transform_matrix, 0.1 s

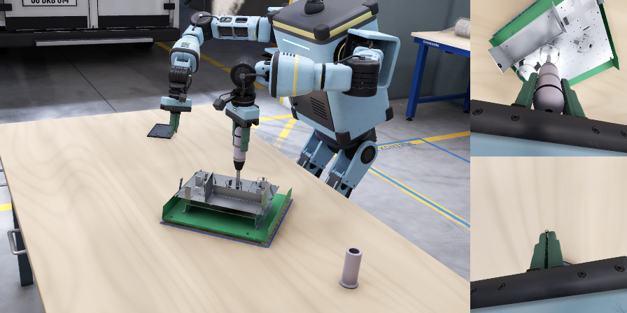R 512 -240 821, 16 16 -97, 98 8 17, 2. L 542 347 987, -1 0 -100, 1 -100 0, 36. Base. Camera 1231 1580 1546, -44 -81 -39, -89 46 6
right matrix: -0.103 0.982 0.157 0.512 0.984 0.078 0.160 -0.240 0.145 0.171 -0.975 0.821; gripper: 0.002
left matrix: 1.000 0.008 -0.014 0.542 0.008 -1.000 0.004 0.347 -0.013 -0.004 -1.000 0.987; gripper: 0.036
base: 0.000 0.000 0.000

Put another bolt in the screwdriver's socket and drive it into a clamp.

right matrix: -0.002 0.978 0.210 0.507 0.967 -0.051 0.250 -0.188 0.256 0.203 -0.945 0.831; gripper: 0.000
left matrix: 1.000 0.008 -0.015 0.541 0.008 -1.000 0.005 0.348 -0.015 -0.005 -1.000 0.981; gripper: 0.000
